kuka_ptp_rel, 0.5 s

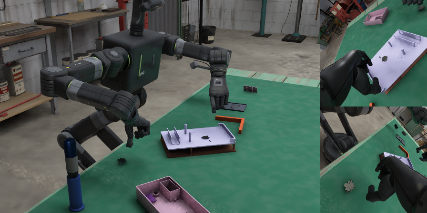R joints 70 95 -66 97 129 -89 -99, 328 -458 73, 0 1 -100, -15 99 1, 27, tips 16 19 107, 16 76 107, 6 44 74, -10 40 66, -21 39 59. L joints 92 5 -73 82 74 -67 8, 511 -152 124, 0 0 -100, -39 92 -1, 22, tips 17 -21 106, 17 -73 107, 6 -44 74, -10 -40 66, -21 -39 59. Torso joints 179. Base. Camera 1040 -1515 719, -46 81 -37, 87 49 -1

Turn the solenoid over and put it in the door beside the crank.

R: PTP_REL {A1 -2.67, A2 1.67, A3 -2.91, A4 -2.57, A5 -0.94, A6 -2.14, A7 -12.56}
R: GRIP(29.9)
